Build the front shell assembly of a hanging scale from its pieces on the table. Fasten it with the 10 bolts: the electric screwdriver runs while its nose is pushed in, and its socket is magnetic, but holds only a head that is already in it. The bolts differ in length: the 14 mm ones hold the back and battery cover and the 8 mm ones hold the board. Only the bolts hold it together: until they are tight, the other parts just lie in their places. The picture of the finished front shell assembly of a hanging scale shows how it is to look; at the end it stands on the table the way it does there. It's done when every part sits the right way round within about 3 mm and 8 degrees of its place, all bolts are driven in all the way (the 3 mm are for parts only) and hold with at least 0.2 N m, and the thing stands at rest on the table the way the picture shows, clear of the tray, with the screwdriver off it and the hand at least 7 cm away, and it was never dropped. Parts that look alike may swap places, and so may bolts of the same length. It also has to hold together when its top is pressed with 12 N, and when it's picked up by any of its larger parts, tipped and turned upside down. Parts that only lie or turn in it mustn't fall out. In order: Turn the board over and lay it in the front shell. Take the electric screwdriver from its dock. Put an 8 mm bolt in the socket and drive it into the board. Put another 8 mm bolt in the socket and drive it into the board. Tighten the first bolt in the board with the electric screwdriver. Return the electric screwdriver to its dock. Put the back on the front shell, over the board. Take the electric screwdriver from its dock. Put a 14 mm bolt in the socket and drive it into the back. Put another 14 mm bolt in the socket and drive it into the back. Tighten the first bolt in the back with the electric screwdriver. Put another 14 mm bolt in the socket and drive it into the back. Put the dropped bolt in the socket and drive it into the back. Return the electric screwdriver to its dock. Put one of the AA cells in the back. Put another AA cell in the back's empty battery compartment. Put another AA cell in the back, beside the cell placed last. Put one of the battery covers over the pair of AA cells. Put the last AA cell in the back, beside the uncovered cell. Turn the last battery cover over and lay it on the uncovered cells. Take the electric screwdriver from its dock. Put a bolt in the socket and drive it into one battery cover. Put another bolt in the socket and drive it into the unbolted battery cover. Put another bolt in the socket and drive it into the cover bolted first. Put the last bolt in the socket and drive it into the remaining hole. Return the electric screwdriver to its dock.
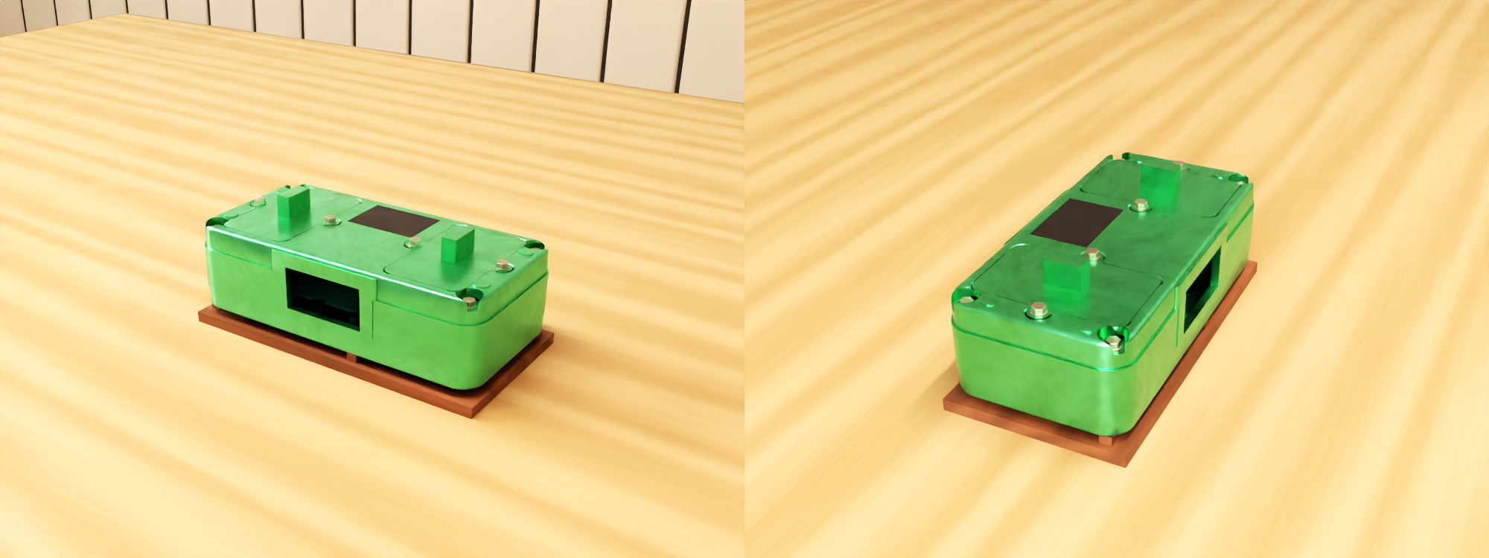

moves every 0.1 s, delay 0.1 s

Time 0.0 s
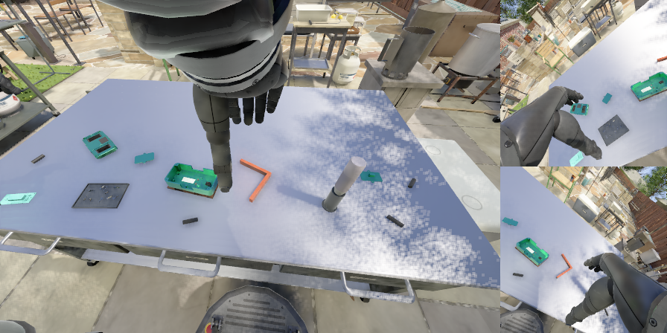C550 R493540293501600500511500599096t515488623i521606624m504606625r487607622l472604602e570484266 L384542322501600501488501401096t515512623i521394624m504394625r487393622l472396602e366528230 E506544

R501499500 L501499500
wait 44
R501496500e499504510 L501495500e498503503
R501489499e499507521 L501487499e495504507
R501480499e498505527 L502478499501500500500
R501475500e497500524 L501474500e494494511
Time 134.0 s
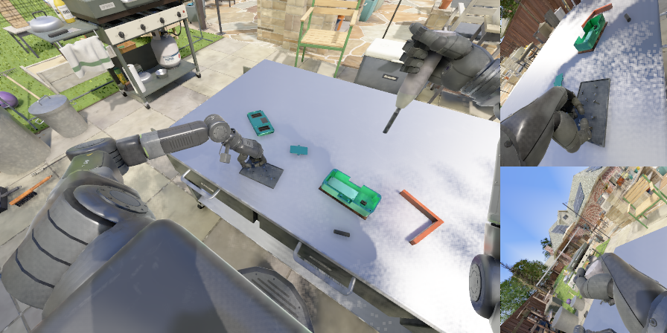C553 R571537349403491523523497597000t536563603i520535575m505534575r491528572l480527569e597588251 L498642356501600499401500490001t518465606i518441608m507456575r490460566l479461559e405584320 E535550

L500499499
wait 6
Ri501507477
hold
L500499498
L500502495501502500500
L500505492501503500500
L501509491500503500500
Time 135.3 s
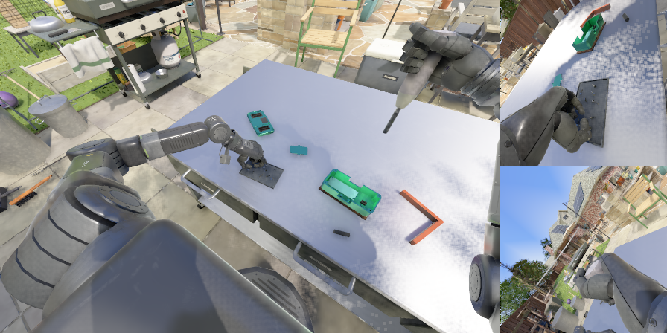C553 R571537349403491523523497597000t536563603i520535575m505534575r491528572l480527569e597588251 L498643355501600499400500491001t518465606i518441608m507456575r490460566l479461559e405585320 E535550

L502511491500503500500
L501510493
L500508496
Rl498513477
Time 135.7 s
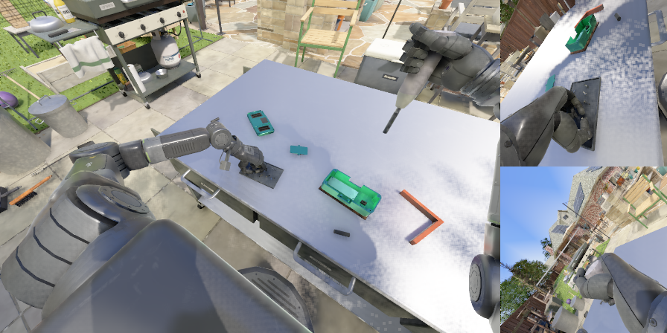C553 R571537349403491523523497597000t536563603i520535575m505534575r491528572l480527569e597588251 L499647352501600499400500494001t518465606i518441608m507456575r490460566l479461559e406587319 E535550

L500501499
hold
Li500500501
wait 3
Lt500496500i500504501
hold
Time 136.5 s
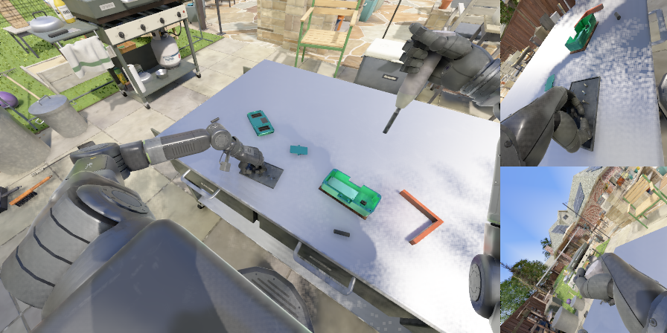C553 R571537349403491523523497597000t536563603i520535575m505533575r491528572l480527569e597588251 L499648353501600499400501494001t518465606i519441607m507456575r490460566l479461559e406587319 E535550

Li500504500
Lt500498500i501505500
Lt500497500
Lt500497500
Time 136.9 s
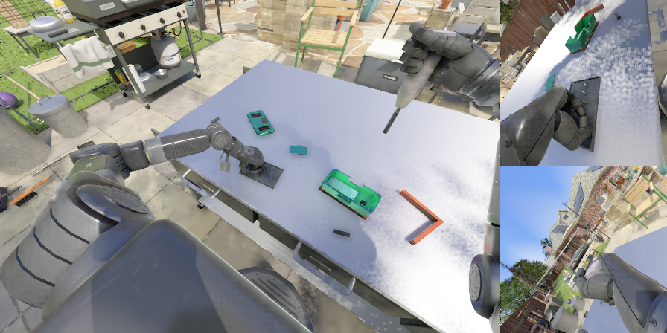C553 R571537349403491523523497597000t536563603i520535575m505533575r491528572l480527569e597588251 L499648353501600499400501494000t518461606i519446607m507456575r490460566l479461559e406587319 E535550

Rl497513478 Lt500500499i500500499m500500499
Lt500499498i500501498m500500497r500500497l500500498
L500500498t500498498i500503498
L500498498m500500497r500500497l500500497
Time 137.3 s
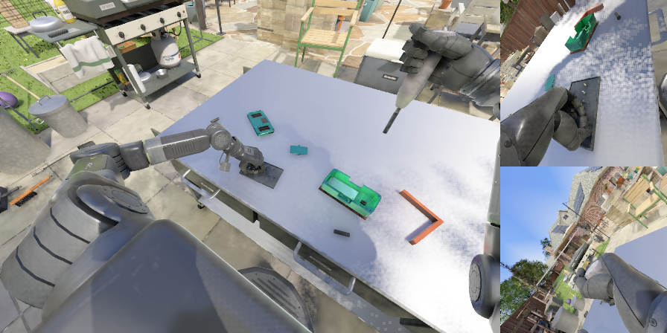C553 R571537349403491523523497597000t536563603i520535575m505533575r491528572l480527569e597588251 L499648353501600499400501494000t518460605i519447607m507456573r490460564l479461558e406587319 E535550

Ri500507477 L500495498t500498500i500503500m500500497r500500497
Rl498514478 L500493499m500500497l500499498
L500493499m500500497r500499498
hold
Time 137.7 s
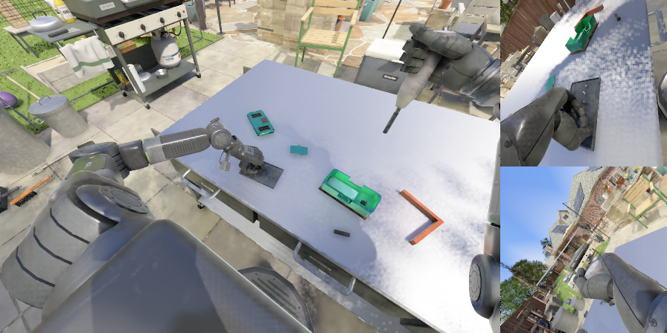C553 R571537349403491523523497597000t536563603i520535575m505533575r491528572l480527569e597588251 L499647352501600499400501494000t517460606i519448608m507456569r490460561l478460555e406586319 E535550

Ll500500499
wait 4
L500494499t500499499
L500488498i500501499m500500501l501500501
L500484499r500500501
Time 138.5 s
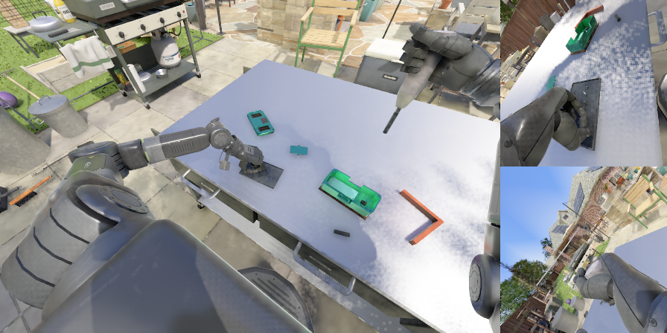C553 R571537349403491523523497597000t536563603i519535575m505533575r491528572l480527569e597588251 L499646352501600499400501494000t517460606i519448608m507456568r490459560l478460554e405586319 E535550

L500485498t500499500m499500502r500500502l500501502
L500490499
Lm500500502
Lm500500502r500500501l500500501
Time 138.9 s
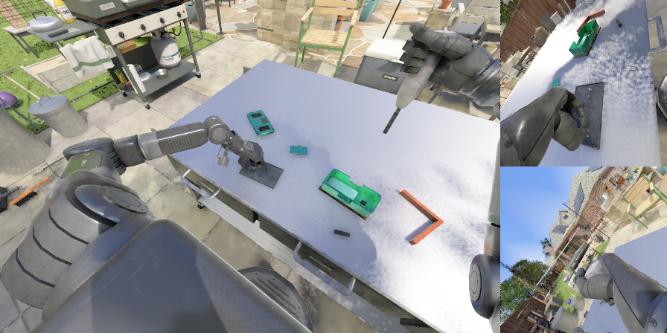C553 R571537349403491523523497597000t536563603i519535575m505533575r491528572l480527569e597588251 L499641352501600500400500494000t517460606i519447608m506456569r490459562l479461556e404584320 E535550

hold
L500498498
Lm500500501r500500501
Rl497513478 Ll501500501
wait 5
Rl498514478
hold
hold
Ri501507477
hold
R499498499 L500497499
R496498501 L500492499
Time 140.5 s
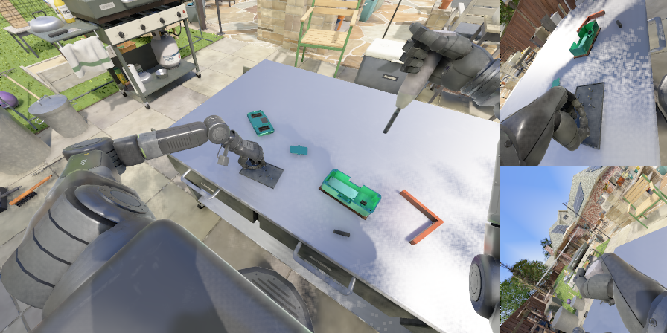C553 R571537349403491523523497597000t536563603i520535575m505533575r491528572l480527569e597588251 L499641352501600499400501494000t517460606i519447608m506457571r490459564l479461558e404583320 E535550

R491498504 L502485499501500500500
R484497508 L507480498504500501500
R476497513 L515479498509499503500
R469497517 L526480496516498504500
